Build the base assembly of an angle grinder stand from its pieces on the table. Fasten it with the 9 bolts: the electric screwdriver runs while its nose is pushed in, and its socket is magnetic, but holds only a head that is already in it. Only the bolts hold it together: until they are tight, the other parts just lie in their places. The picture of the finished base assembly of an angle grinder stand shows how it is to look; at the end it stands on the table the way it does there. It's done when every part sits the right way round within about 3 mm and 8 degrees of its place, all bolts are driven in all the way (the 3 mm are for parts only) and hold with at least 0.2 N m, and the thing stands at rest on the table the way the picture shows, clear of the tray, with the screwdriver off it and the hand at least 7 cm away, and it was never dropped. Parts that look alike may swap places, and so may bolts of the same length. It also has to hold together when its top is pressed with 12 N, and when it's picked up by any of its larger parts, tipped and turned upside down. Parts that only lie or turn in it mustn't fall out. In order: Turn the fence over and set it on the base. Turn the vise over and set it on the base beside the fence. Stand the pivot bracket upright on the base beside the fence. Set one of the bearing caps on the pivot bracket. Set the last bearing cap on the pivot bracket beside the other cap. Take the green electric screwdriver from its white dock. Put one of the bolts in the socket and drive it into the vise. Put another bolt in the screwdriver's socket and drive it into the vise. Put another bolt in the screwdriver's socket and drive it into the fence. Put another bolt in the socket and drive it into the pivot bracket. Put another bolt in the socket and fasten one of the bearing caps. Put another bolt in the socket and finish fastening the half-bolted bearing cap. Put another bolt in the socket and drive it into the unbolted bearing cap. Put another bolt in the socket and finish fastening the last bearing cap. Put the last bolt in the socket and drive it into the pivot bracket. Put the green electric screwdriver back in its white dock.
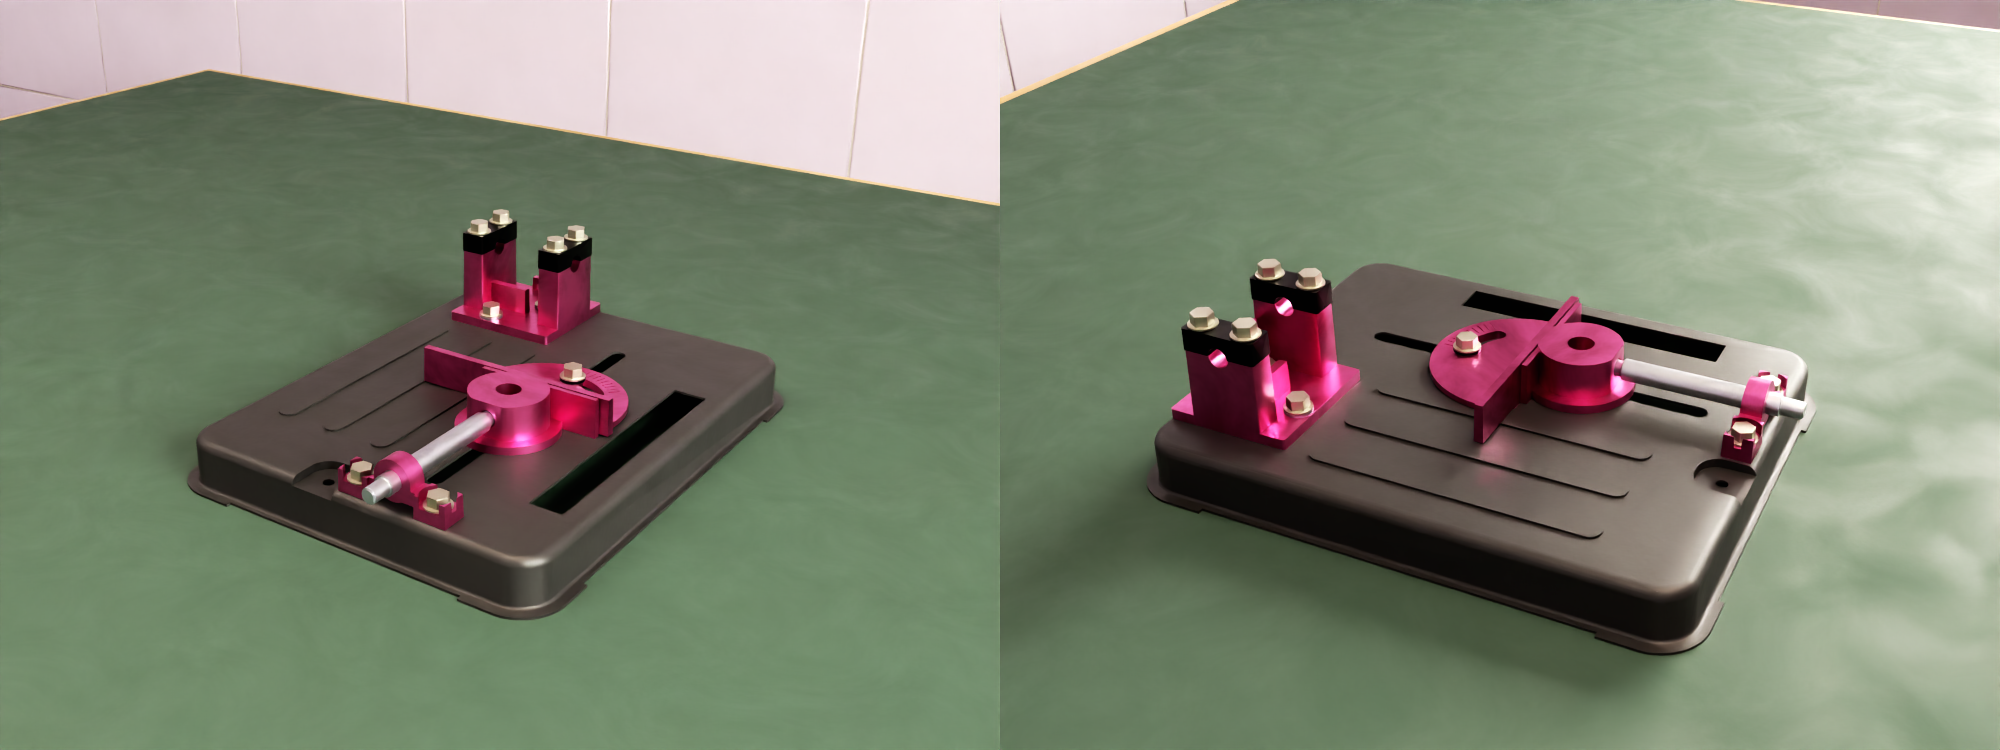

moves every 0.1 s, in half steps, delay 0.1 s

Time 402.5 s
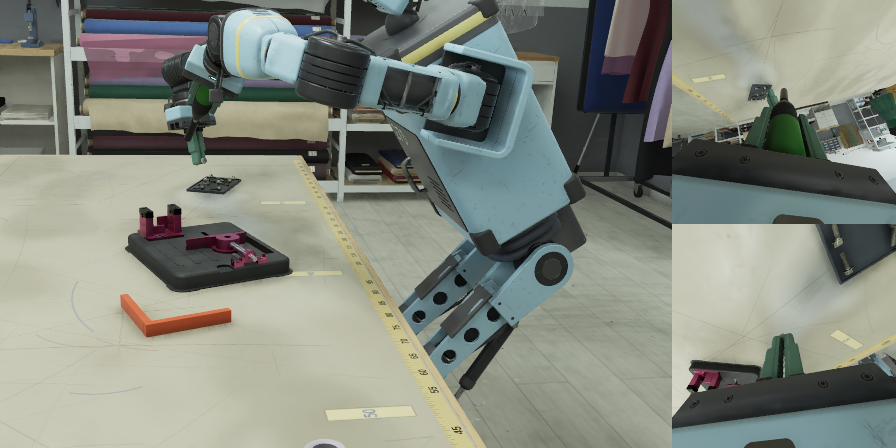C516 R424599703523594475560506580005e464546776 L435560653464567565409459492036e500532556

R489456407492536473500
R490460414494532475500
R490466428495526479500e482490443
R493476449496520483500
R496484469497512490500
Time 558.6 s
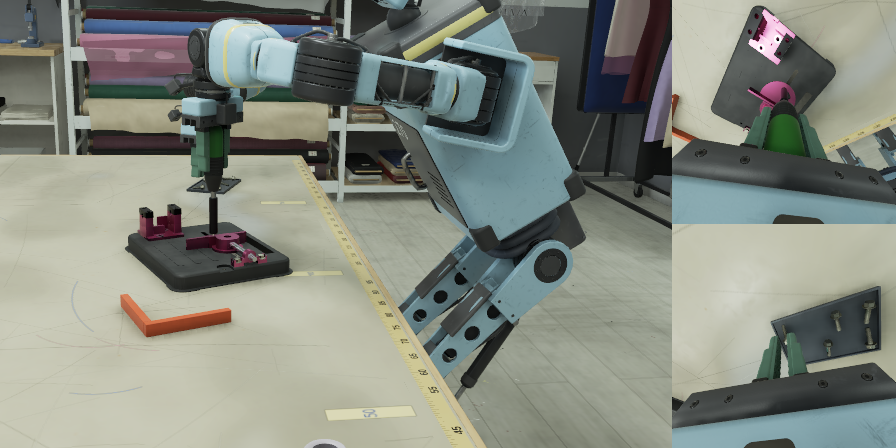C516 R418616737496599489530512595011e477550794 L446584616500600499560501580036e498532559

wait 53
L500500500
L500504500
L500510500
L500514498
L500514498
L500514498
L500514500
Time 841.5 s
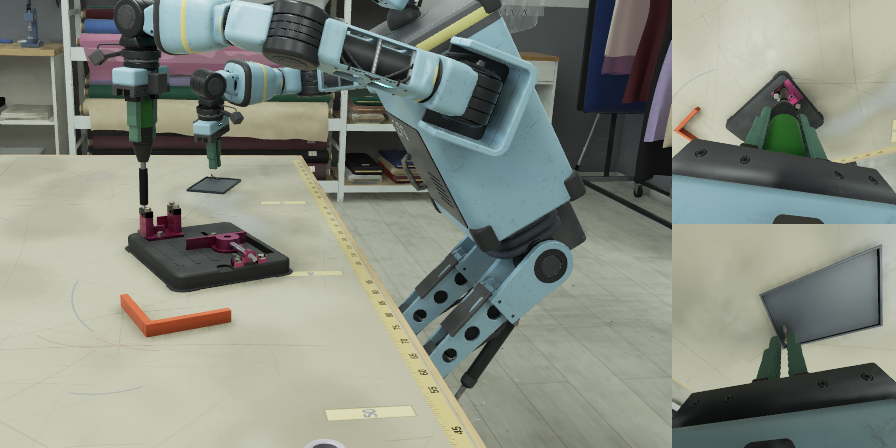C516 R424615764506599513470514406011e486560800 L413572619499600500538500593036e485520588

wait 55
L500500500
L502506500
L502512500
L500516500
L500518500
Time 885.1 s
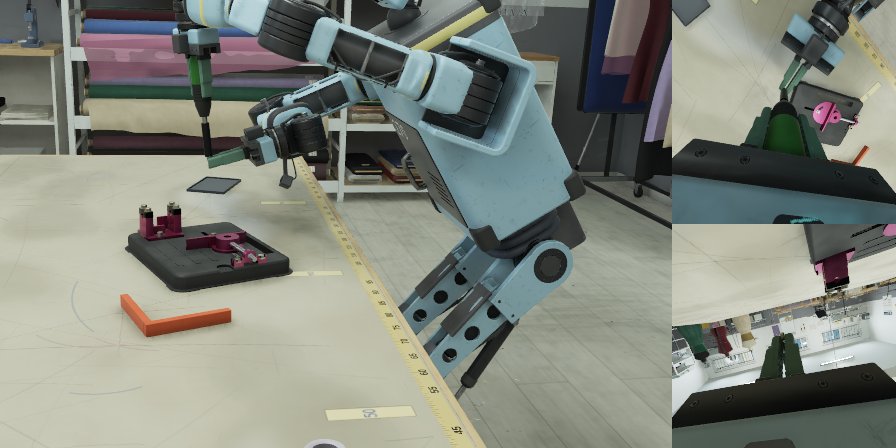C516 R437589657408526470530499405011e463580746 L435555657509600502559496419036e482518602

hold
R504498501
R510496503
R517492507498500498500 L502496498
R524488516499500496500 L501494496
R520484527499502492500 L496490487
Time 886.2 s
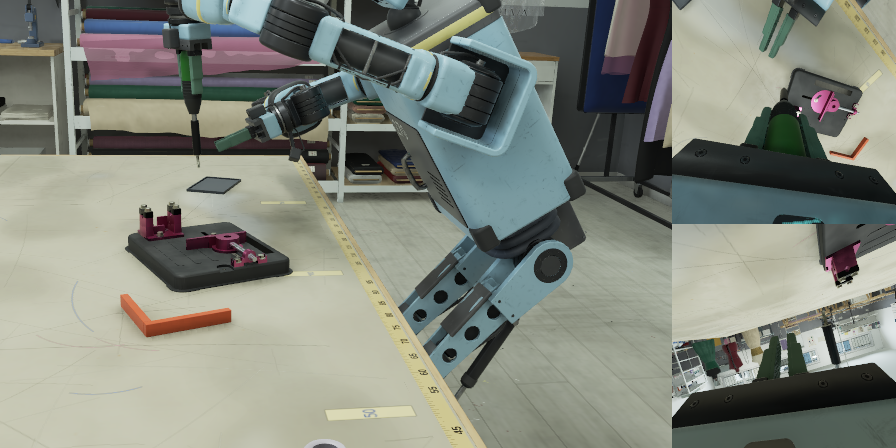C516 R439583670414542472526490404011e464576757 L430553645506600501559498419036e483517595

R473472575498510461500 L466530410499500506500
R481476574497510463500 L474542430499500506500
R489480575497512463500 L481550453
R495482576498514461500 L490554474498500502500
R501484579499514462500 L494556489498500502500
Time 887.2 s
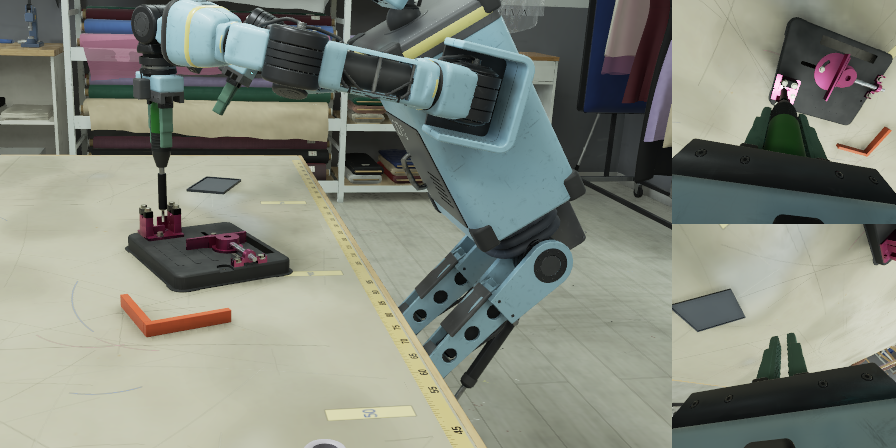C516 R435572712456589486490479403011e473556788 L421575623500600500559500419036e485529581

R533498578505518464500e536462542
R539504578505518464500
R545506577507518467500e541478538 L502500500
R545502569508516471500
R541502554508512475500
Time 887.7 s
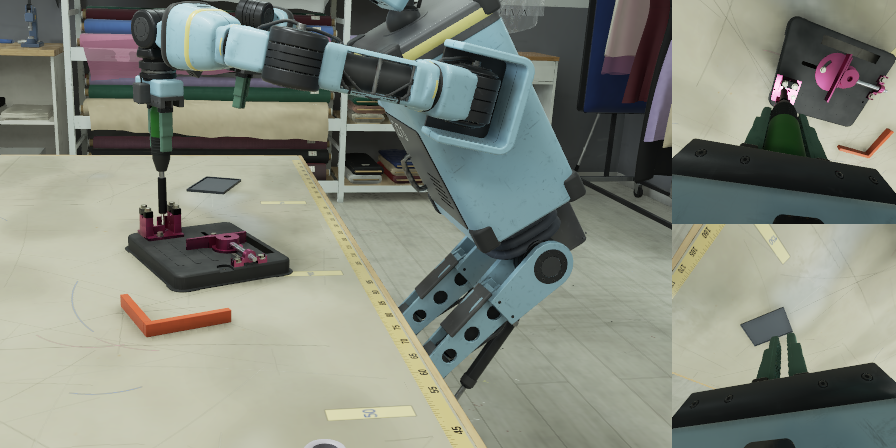C516 R445572734486599495469491405011e484547800 L421576623500600500559500419036e485529581

R529504535505508480500
R517504521504506488500
hold
hold
R500500500
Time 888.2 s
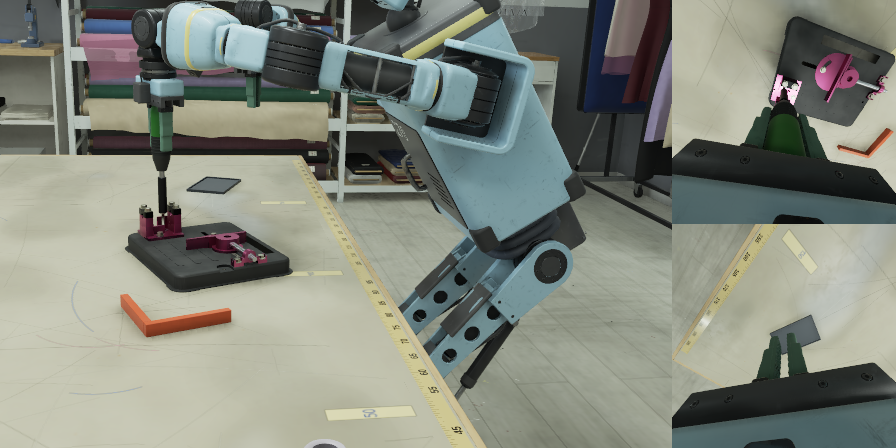C516 R451572743501600500461500408011e488546804 L421576623500600500559500419036e485529581

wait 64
L502502500
L502506500
L502508500
L502508500
hold
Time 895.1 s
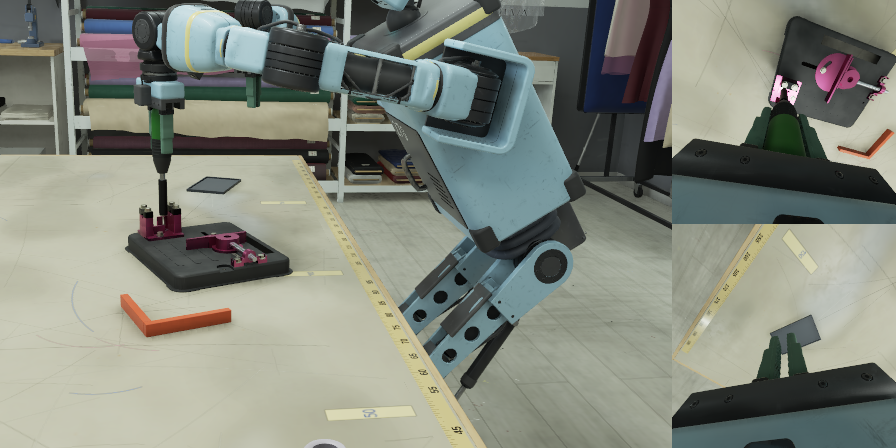C516 R451572743501600500461500408011e488546804 L421578623500600500559500419036e485530580

L500502500
hold
L500502500
hold
L502498498
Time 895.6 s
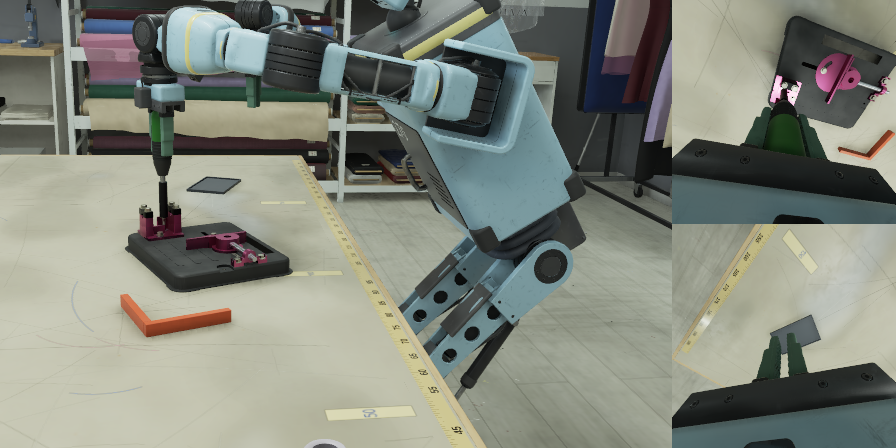C516 R451572743501600500461500408011e488546804 L421579623500600500559500419036e485530580

L504496501
L501496504
L499498504
L498500502
L496500499
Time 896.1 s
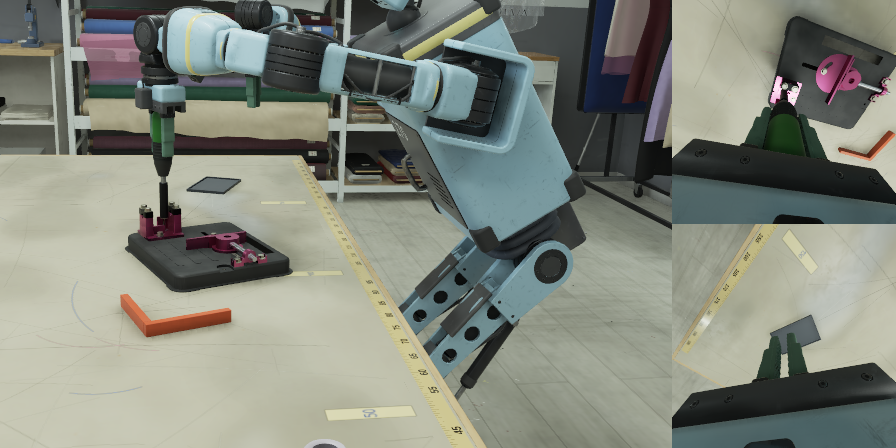C516 R451572743501600500461500408011e488546804 L421579623500600500559500419036e485530580

L498500498
L500500498
L502500498
L502502498
L502506500
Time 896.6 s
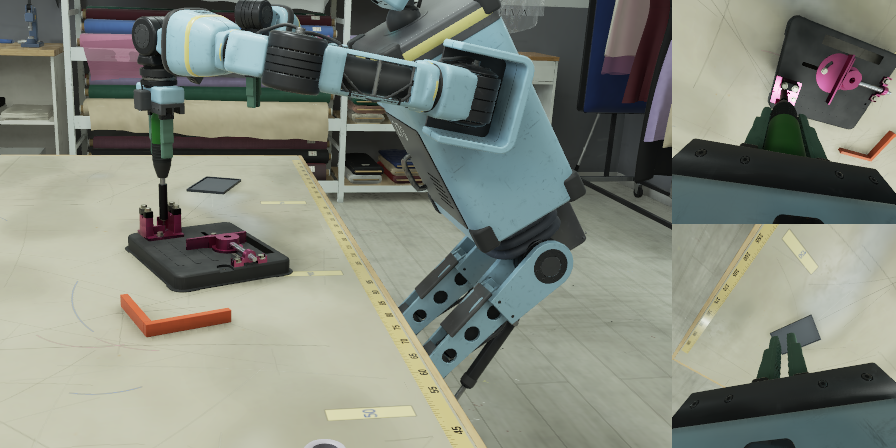C516 R451572743501600500461500408011e488546804 L421580623500600500559500419036e485531580

L500510500
L500510500
L500508500
L500508500
L500510500
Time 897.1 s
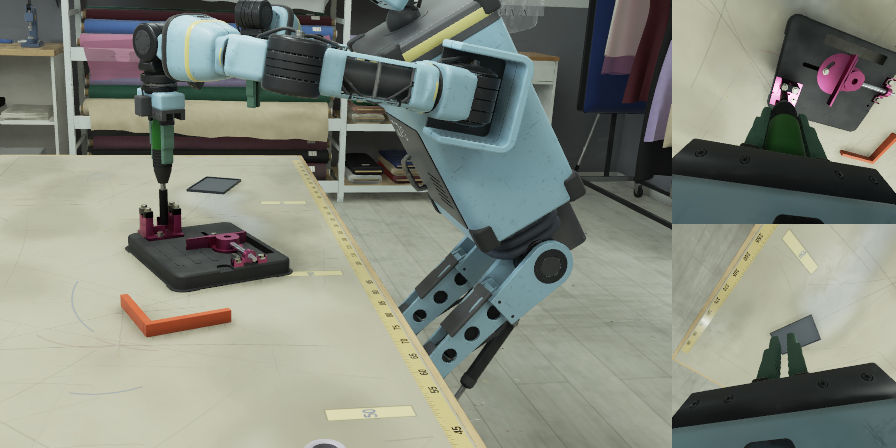C516 R451572743501600500461500408011e488546804 L421583623500600500559500419036e485532579

L500510500
L500498500
hold
hold
hold
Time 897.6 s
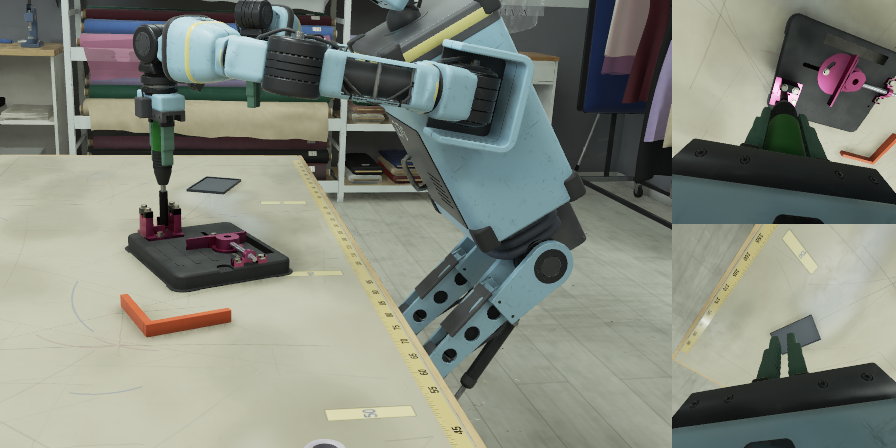C516 R451572743501600500461500408011e488546804 L421583623500600500559500419036e485532579

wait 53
L500500500
L500504500
L500508500
L500514500
L500516498
L500518498
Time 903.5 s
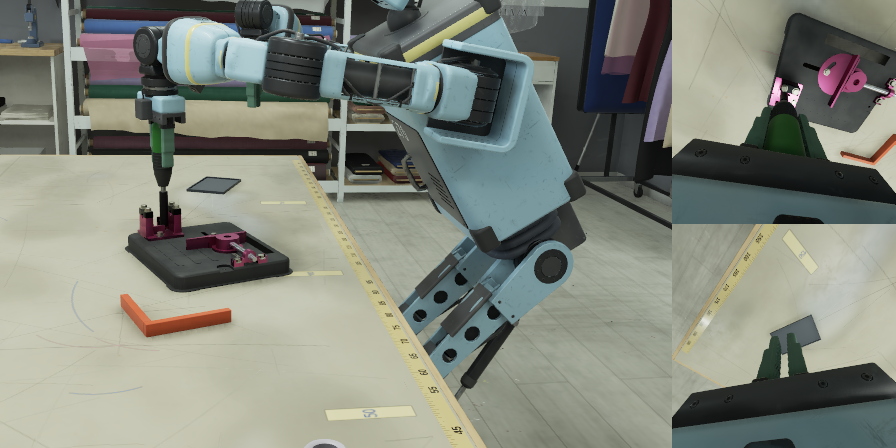C516 R451572743501600500461500408011e488546804 L421584623500600500559500419036e485533579

hold
L498518500
hold
hold
hold
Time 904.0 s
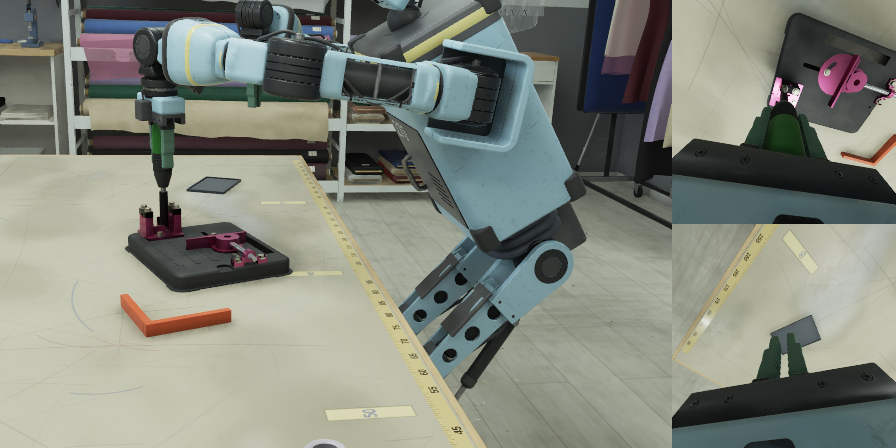C516 R452572743501600500461500408011e488546804 L421584623500600500559500419036e485533580

L500518500
hold
L498518498
hold
hold
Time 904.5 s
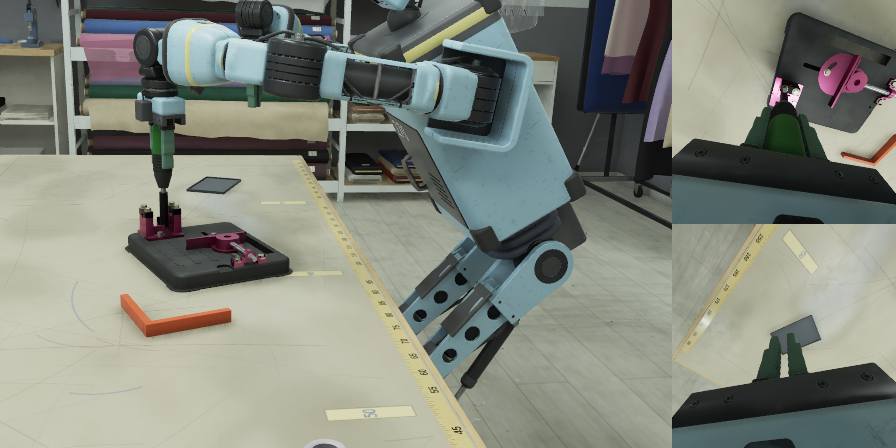C516 R452572743501600500461500408011e488546804 L421585623500600500559500419036e485533580

hold
L500518498
hold
L498518500
L498518500
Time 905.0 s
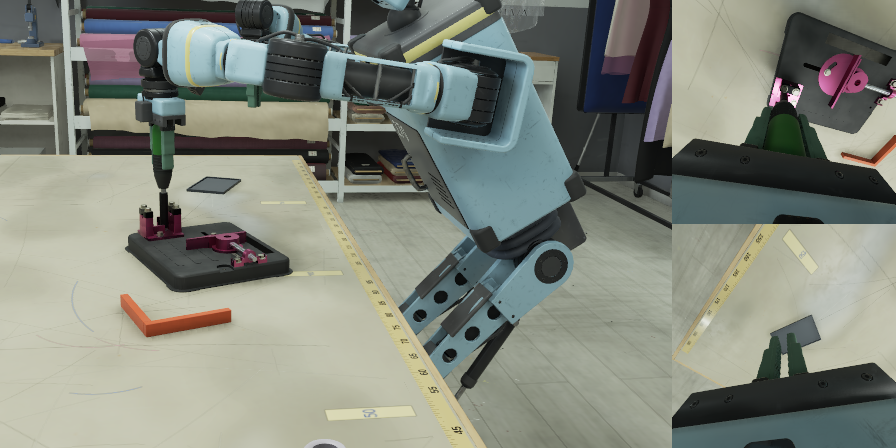C516 R452572743501600500461500408011e488546804 L421585623500600500559500419036e485533579

hold
L498518498
L498520498
hold
hold
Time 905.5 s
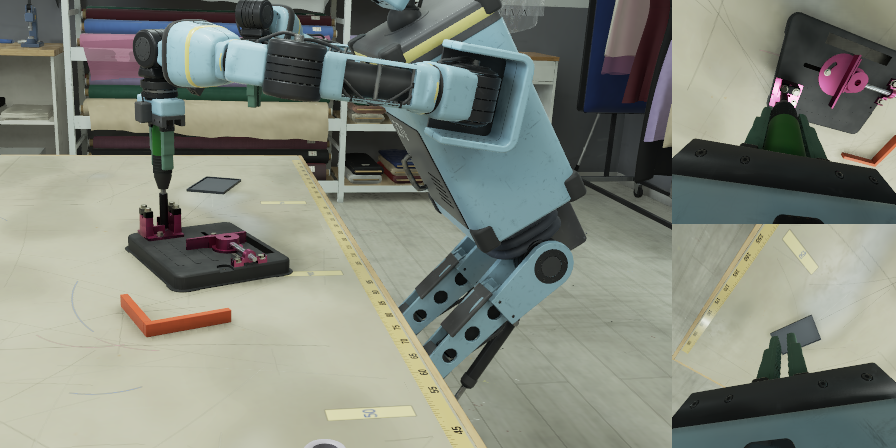C516 R452572743501600500461500408011e488546804 L421585623500600500559500419036e485534580

hold
L500518500
L500518500
hold
L500520498
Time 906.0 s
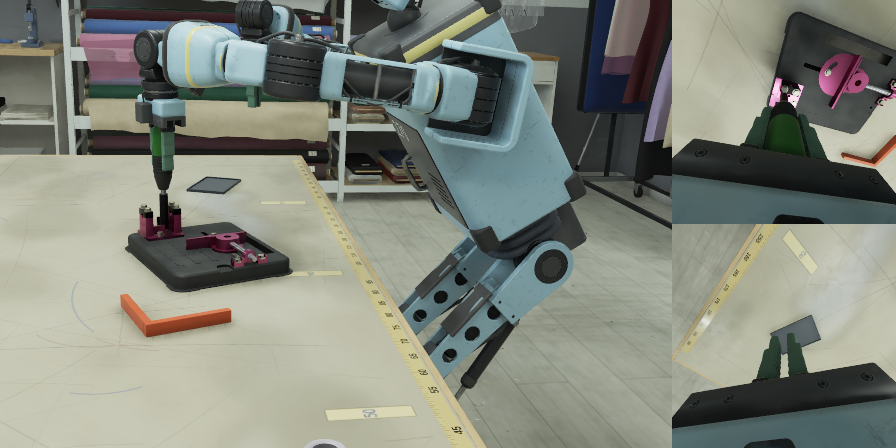C516 R452572743501600500461500408011e488546804 L421586623500600500559500419036e485534579

hold
hold
hold
hold
hold
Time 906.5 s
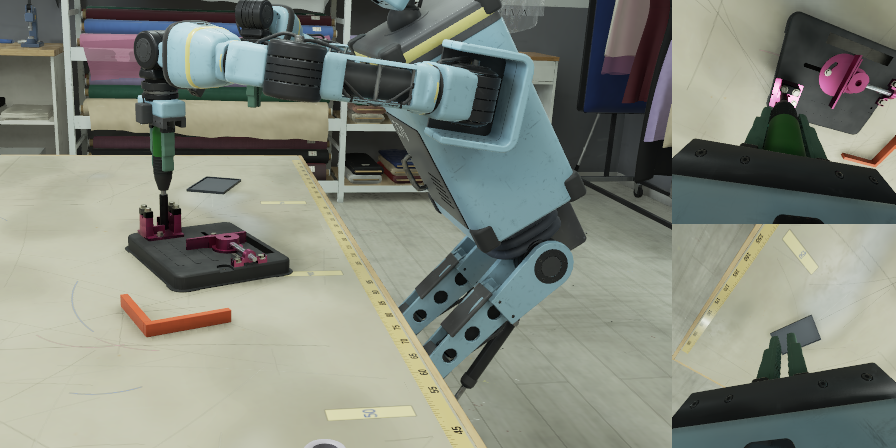C516 R452572743501600500461500408011e488546804 L421586623500600500559500419036e485534579

hold
hold
hold
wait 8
L500514500
L500512498
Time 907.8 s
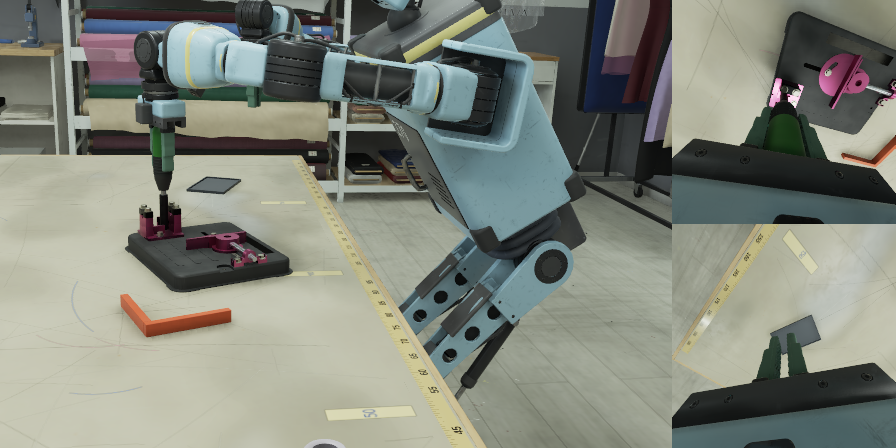C516 R452572743501600500461500408011e488546804 L421586623500600500559500419036e485534579

L498504498
L498494498
L500482500
L500468500
L500446500
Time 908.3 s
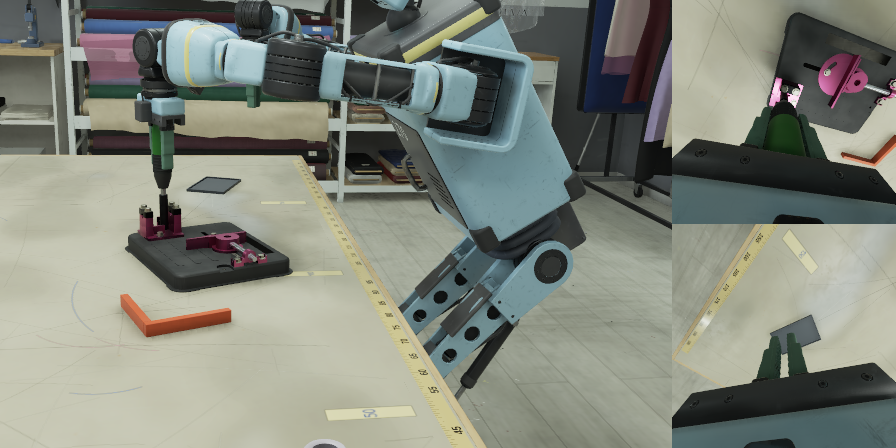C516 R451572743501600500461500408011e488546804 L421585623500600500559500419036e485533579

L502432502
L507428497500498500500
L517434482500494500500
L527444466500486500500
L542458449500480500500
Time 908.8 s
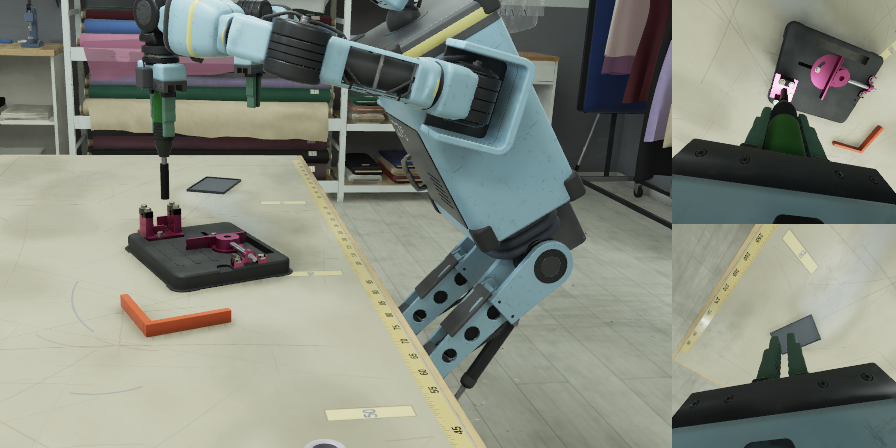C516 R451572743501600500461500408011e488546804 L423568621500600500560500420036e486525579

L556474435500474500500
L563484426500472500500e556490419
L566488423500470500500
L567486425500470498500
L567482427500470498500
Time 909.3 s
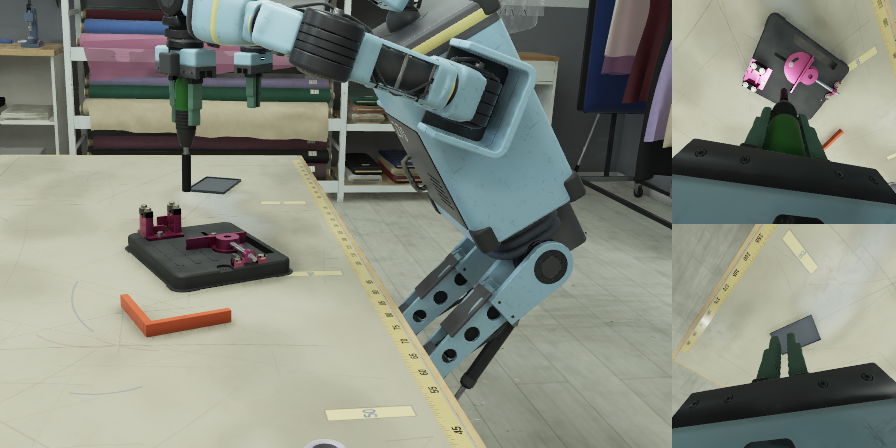C516 R451572743501600500461500408011e488547804 L438561604499600500578501437036e500522560

L567482425500468500500
L570484423500468500500e575500440
L572486421500470500500
L572488419500470500500
L570488421500470500500
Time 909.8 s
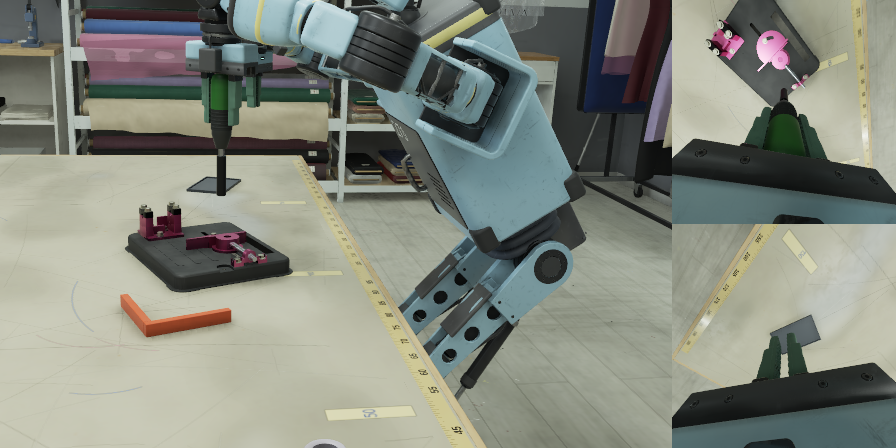C516 R451572743501600500461500408011e488546804 L456557583499600500592501462036e519523543

L567488425500470498500
L561490430500472498500
L549492440500478500500
L535494456498484500500e542506486
L520496475498490500500
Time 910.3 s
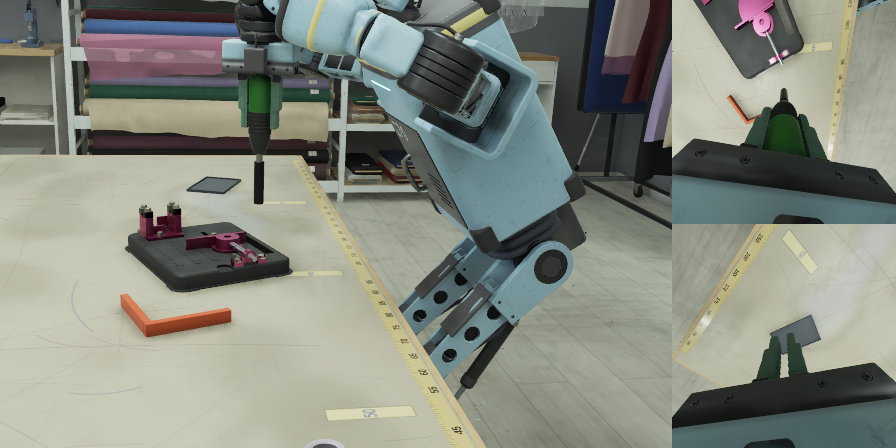C516 R451572743501600500461500408011e488546804 L474555564499600500599501487036e539528533

L508496489
hold
hold
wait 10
B500501500
B500503500
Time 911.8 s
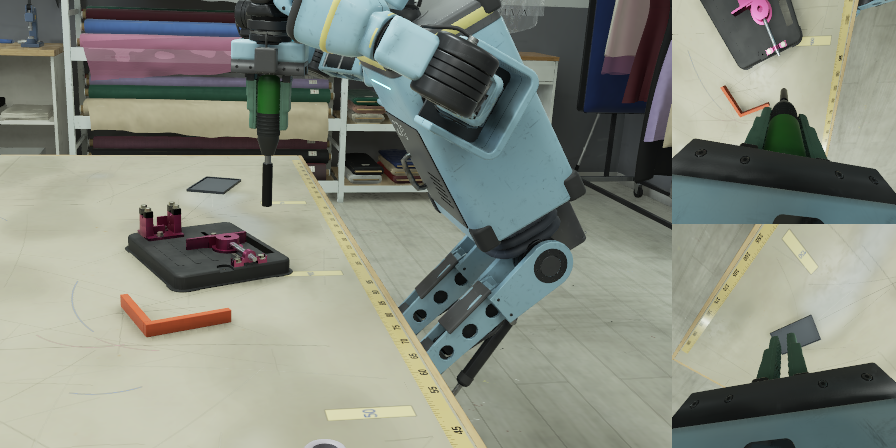C516 R451572743501600500461500408011e488546804 L476554560499600499600501491036e543528532

B500506500
B500508500
B500510500
B500512500
B500514500
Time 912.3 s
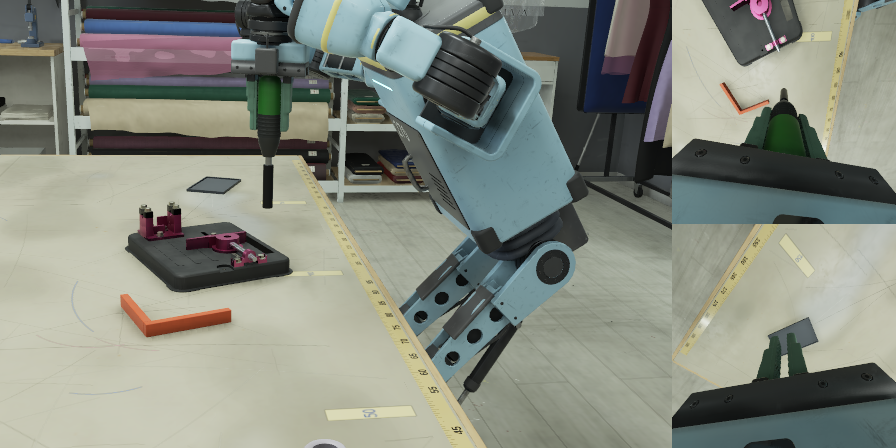C516 R452572739501600500461500408011e489546800 L477554557499600499600501491036e543528529

B500516500
B500519500
B500521500
B500522500
B500524500
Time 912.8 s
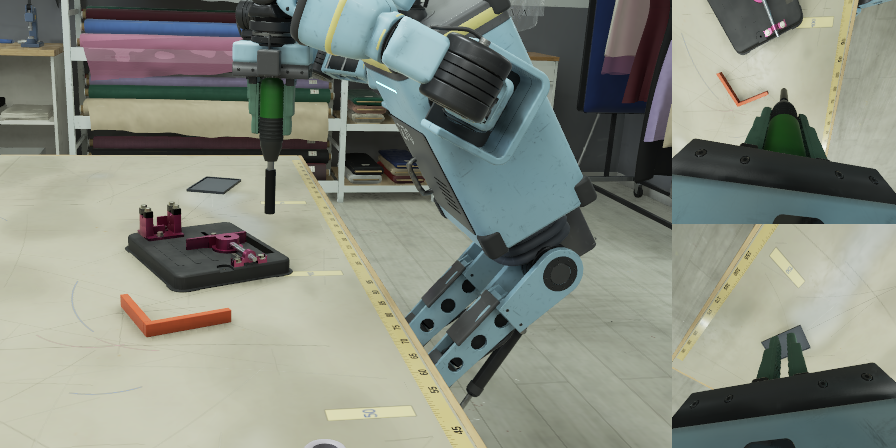C516 R454572730501600500461500408011e491546791 L479554548499600499600501491036e545528520

B500526500
B500528500
B500529500
B500530500
B500532500
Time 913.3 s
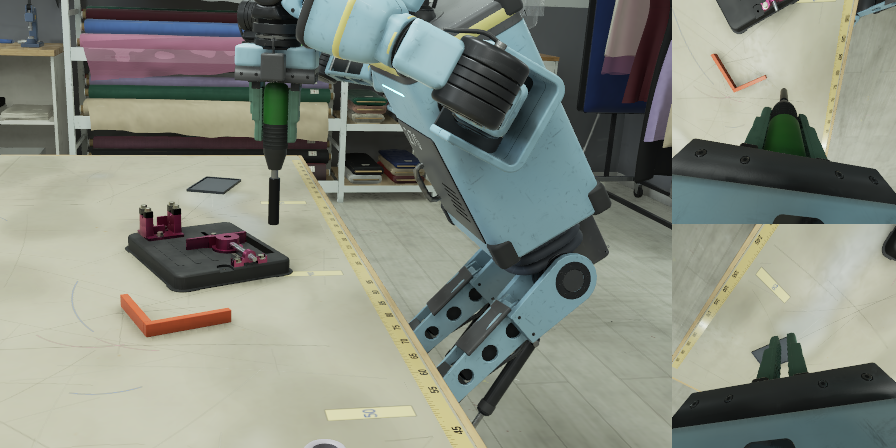C516 R456572716501600500461500408011e493546777 L481555533499600499600501491036e547528505

B500534500
B500535500
B500536500
B500537500
B500537500
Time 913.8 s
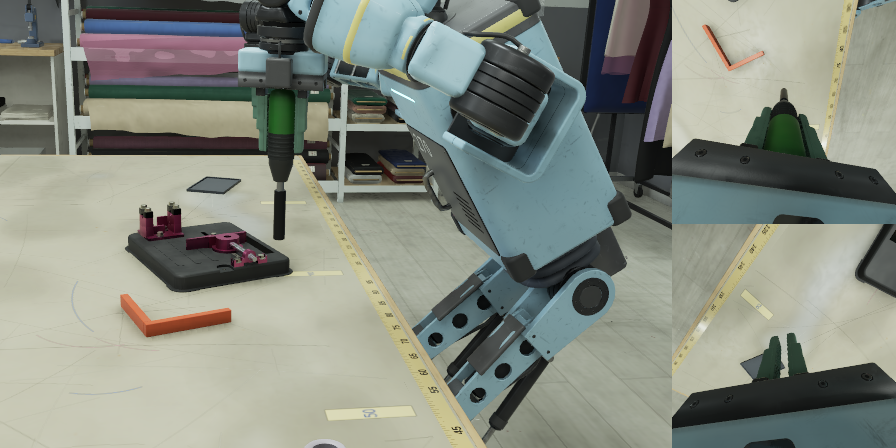C516 R460572697501600500461500408011e497546758 L485554515499600499600501491036e551528487

B500538500
B500539500
B500540500
B500540500
B500540500
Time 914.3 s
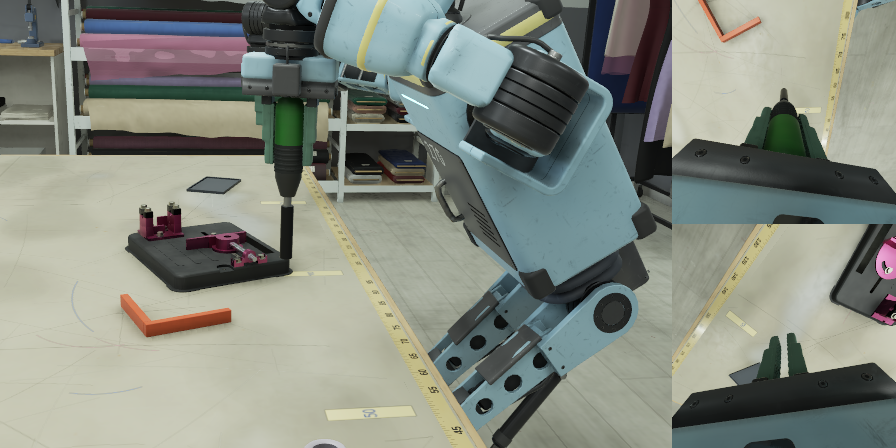C516 R464572677501600500461500408011e501546738 L488554494499600499600501491036e555528466

B500540500
B500540500
B500540500
B500540500
B500540500
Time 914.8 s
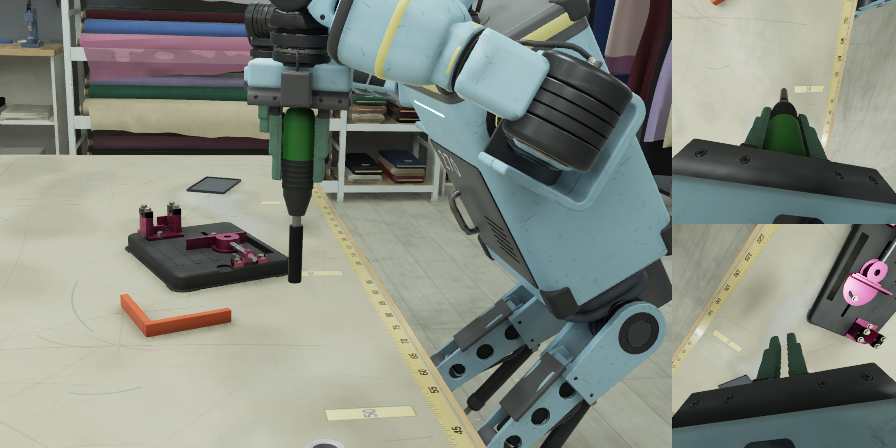C516 R468572655501600500461500408011e505546716 L492554472499600499600501491036e559528445

B500539500
B500537501
B500537500
B500536500
B500536500
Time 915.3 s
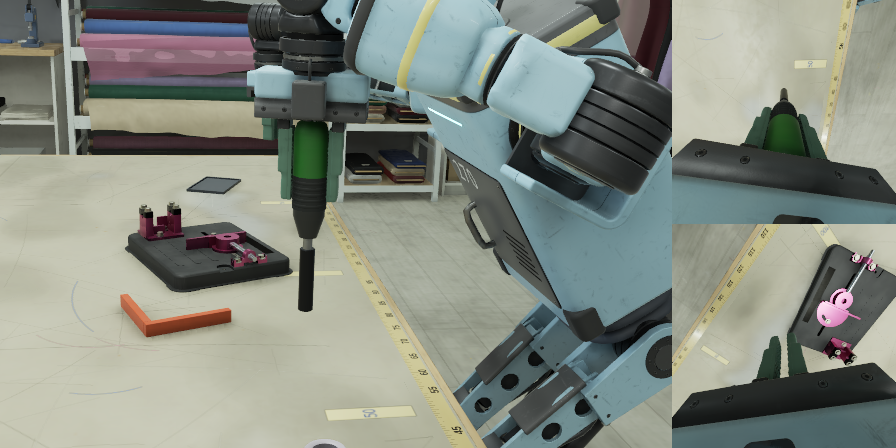C516 R471572634501600500461500408011e508546695 L496554452499600499600501492036e563528424

B499534500
B499532500
B500532500
B500530500
B500528500
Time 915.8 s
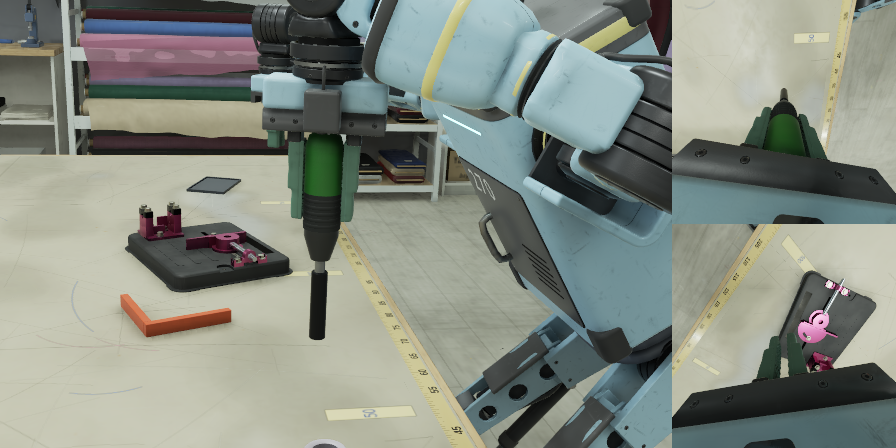C516 R475572616501600500461500408011e512546677 L500554434499600499600501492036e566528406

B500527500
B500525500
B500523500
B500521500
B500519500
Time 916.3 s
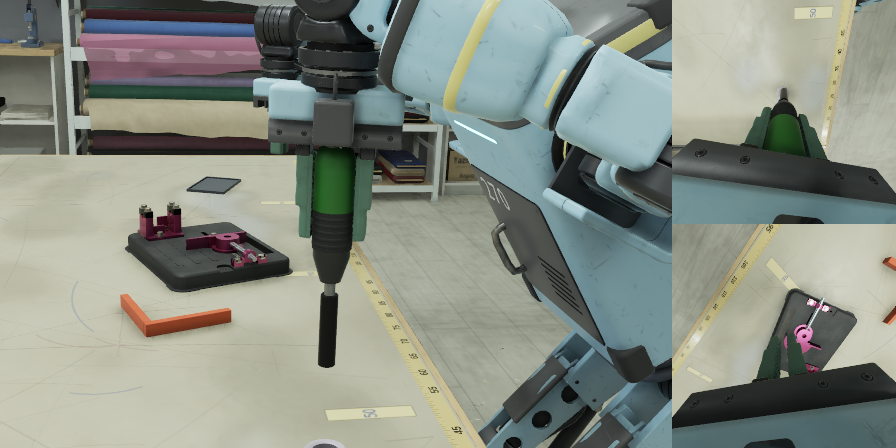C516 R478572602501600500461500408011e515546663 L503555419499600499600501492036e569528392

B500517500
B500516500
B500514500
B500511500
B500508500
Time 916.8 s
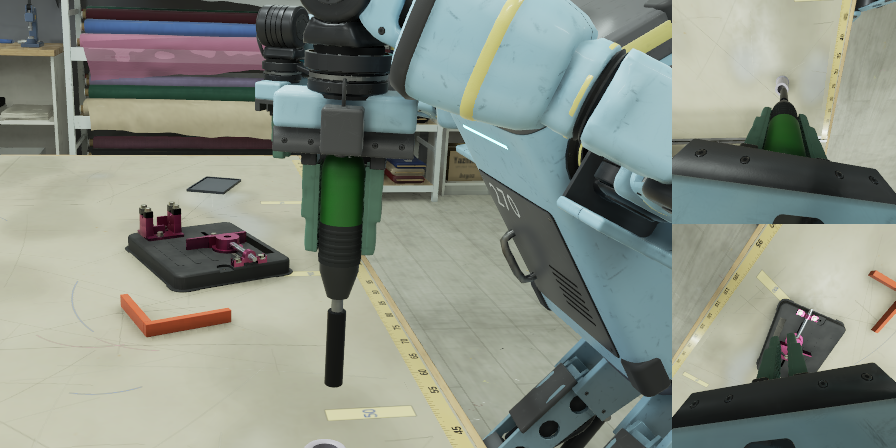C516 R479572593501600500461500408011e516546654 L504555410499600499600501492036e571528383

B500506500
B500504500
hold
hold
hold
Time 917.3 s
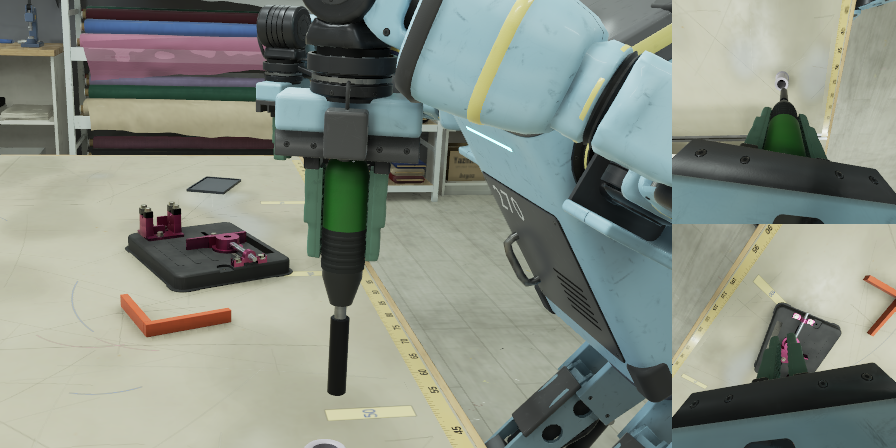C516 R480572590501600500461500408011e517546651 L505555407499600499600501492036e571528380

hold
hold
hold
hold
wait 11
L500500500500496500500
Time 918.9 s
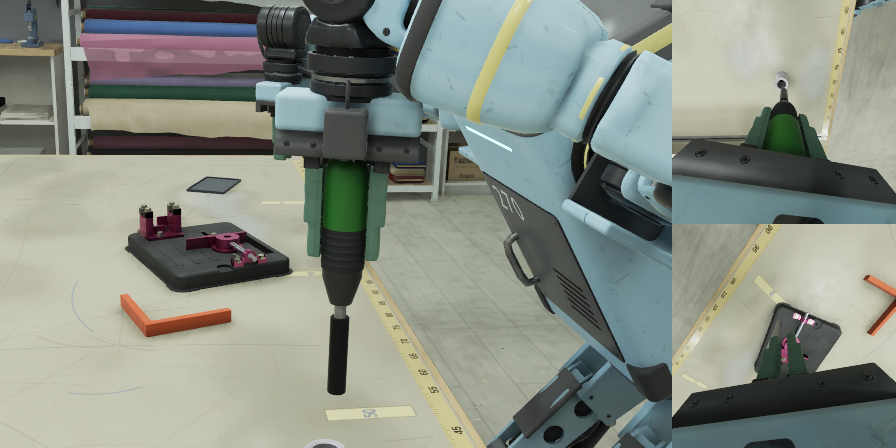C516 R480572590501600500461500408011e517546651 L505554407499600499600501492036e571528380

L503502496500490500500
L505508495500482500500
L505518493500474500500
L503526492500470500500
L503528492500474500500
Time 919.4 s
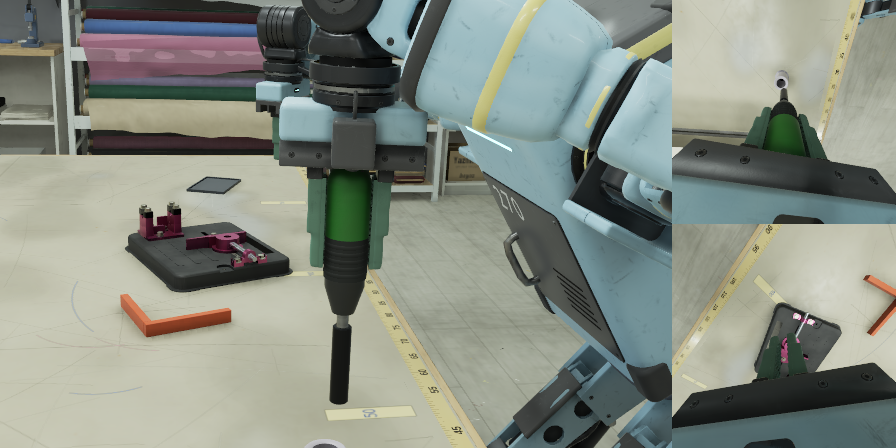C516 R480572590501600500461500408011e517546651 L505557406499600499600501505036e573530379

L501528496500482500500
L500520498
L500512500500498500500
hold
hold
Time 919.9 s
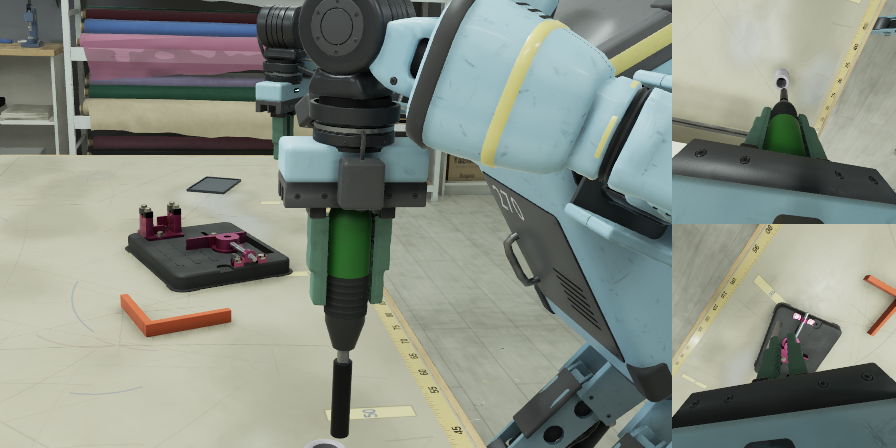C516 R480572590501600500461500408011e517546651 L506564405499600499598501519036e574532378

L502498500
hold
hold
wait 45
L498500502
L495506505
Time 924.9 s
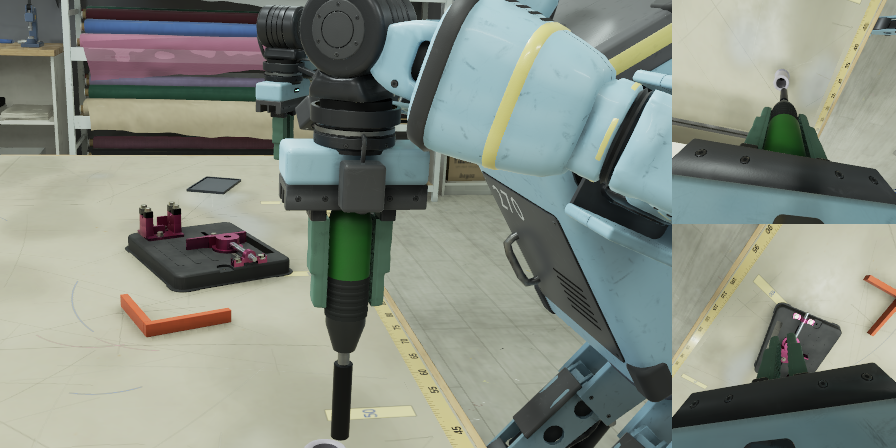C516 R480572590501600500461500408011e517546651 L506564405499600499598501519036e575532378

L493516509
L488526510
L489538508
L491548505
L495556503
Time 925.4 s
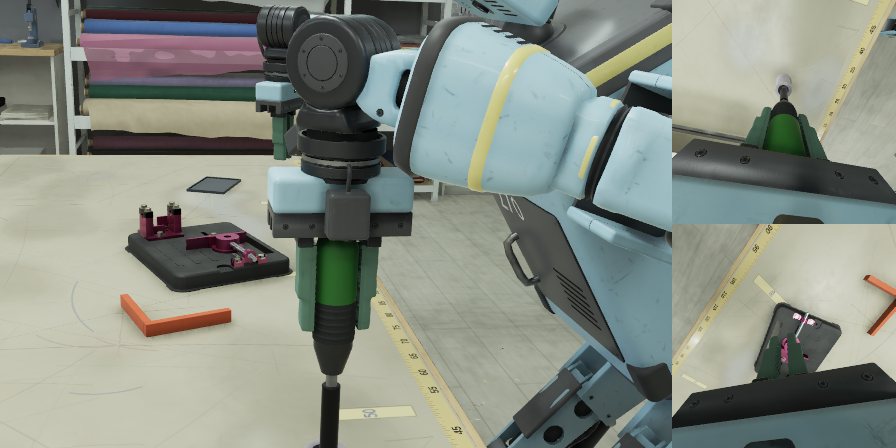C516 R480572590501600500461500408011e517546651 L503572407500600499598501519036e573534378

L500556502
L502550500e507508497
Re500500500 L502538500
L500528500e502504500
L500524500
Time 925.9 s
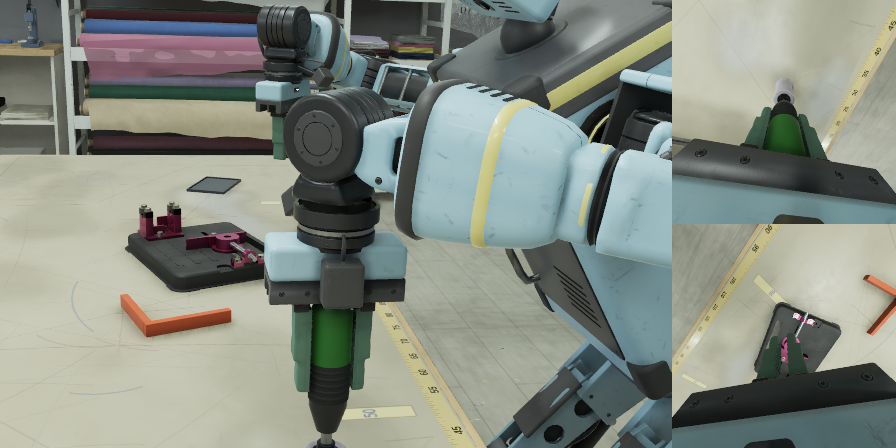C516 R480573590501600500461500408011e517545651 L503586408500600499598500519036e574538378

L498514500
L502518500
L502514500
L502512500
L500510500
